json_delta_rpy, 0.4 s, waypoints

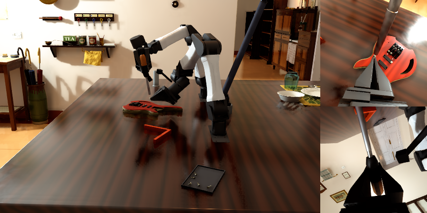R 394 48 982, -16 98 -12, -97 -14 18, 27. L 360 34 841, 74 22 -64, 26 -97 -3, 2. Camera 263 1599 1262, 4 -96 -28, -100 -4 1

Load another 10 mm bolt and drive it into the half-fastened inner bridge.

{"right": {"position": {"x": 0.3, "y": -0.4, "z": -5.0}, "rotation": {"roll": -0.2, "pitch": 0.3, "yaw": -0.1}, "grip": 0.24}, "left": {"rotation": {"roll": -0.1, "pitch": 0.0, "yaw": 0.3}, "grip": 0.00}}
